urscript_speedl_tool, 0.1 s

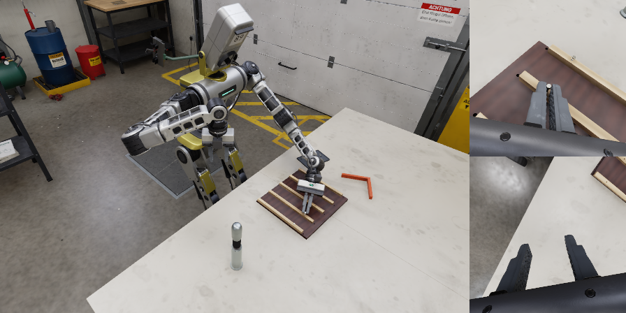R -58 703 851, 0 100 0, 100 0 -1, 44. L 301 969 828, -26 60 -75, -95 0 33, 6. Base. Camera 1011, 0 63 77, 100 0 0

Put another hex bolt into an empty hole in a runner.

speedl(in_tool([0.000, 0.000, 0.000, 0.00, 0.00, 0.00]), a=5) # right
rq_move(152) # right
speedl(in_tool([-0.007, -0.003, 0.002, 0.00, 0.00, 0.00]), a=5) # left
rq_move(255) # left
set_base([0.000, 0.000, 0.00])
